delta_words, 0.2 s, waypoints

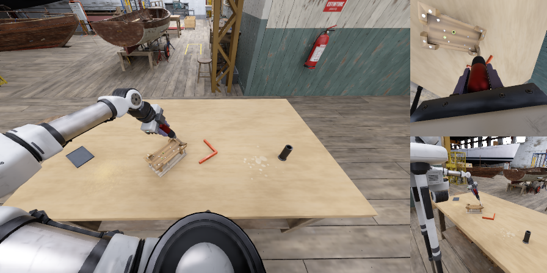R -181 429 455, 28 90 33, 10 -37 92, 36. Base. Head 0 46. Camera 680, 0 72 69, 100 0 0

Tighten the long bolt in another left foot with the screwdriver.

R up 8 away 3 tipnear 1 tipleft 1 close 36 B500500500
